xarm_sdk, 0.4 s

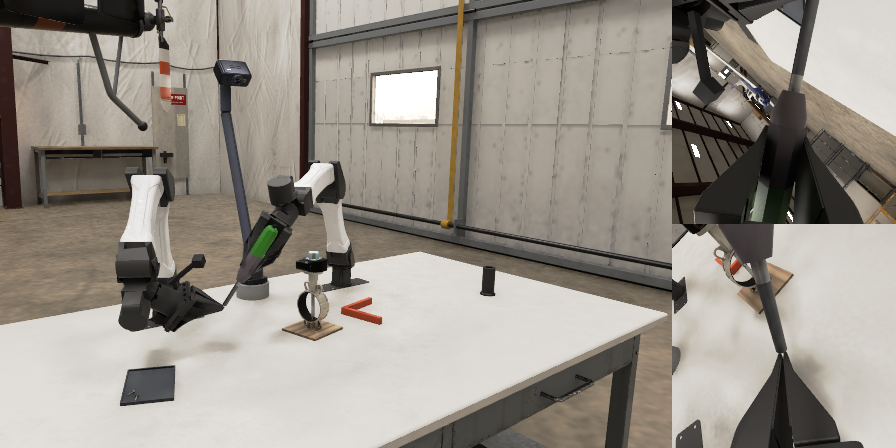R 327 -274 106, 14 83 -55, 88 -35 -31, 1. L 382 -225 206, 54 -77 -34, 56 63 -53, 30. Camera 1438 -815 511, -77 61 -17, 62 79 2
right.set_servo_cartesian([326.8, -273.8, 106.1, -150.4, -51.1, 44.6])
right.set_gripper_position(16)
left.set_servo_cartesian([381.9, -224.7, 206.4, -122.9, 50.7, -171.4])
left.set_gripper_position(343)

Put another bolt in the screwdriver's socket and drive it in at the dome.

right.set_servo_cartesian([326.4, -273.3, 107.1, -149.7, -51.1, 44.0])
right.set_gripper_position(0)
left.set_servo_cartesian([381.2, -224.6, 205.6, -123.0, 50.4, -171.4])
left.set_gripper_position(230)
